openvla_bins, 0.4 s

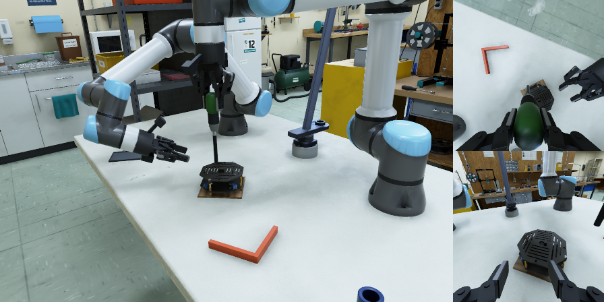R -144 7 1072, 90 26 35, 22 41 -89, 61. L -37 -133 884, 3 92 39, -81 -20 54, 36. Camera 1295, -5 -92 -38

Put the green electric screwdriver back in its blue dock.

76 111 127 128 128 128 181 161 143 68 128 128 128 79
